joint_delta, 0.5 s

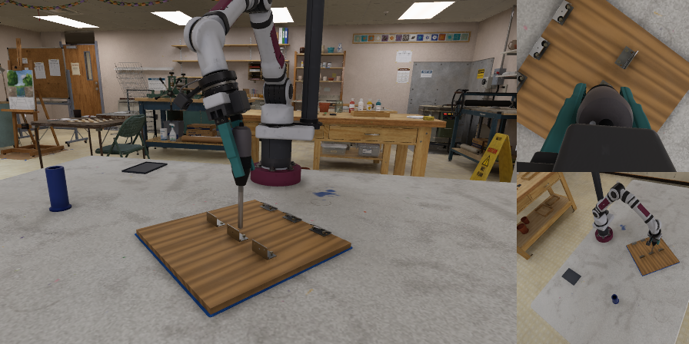R joints 8 37 86 3 68 -119, 464 9 153, 6 31 -95, 99 -17 1, 38. Camera 1015 151 295, -95 -20 -26, -21 98 2

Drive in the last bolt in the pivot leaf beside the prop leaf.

R494516490513493501490
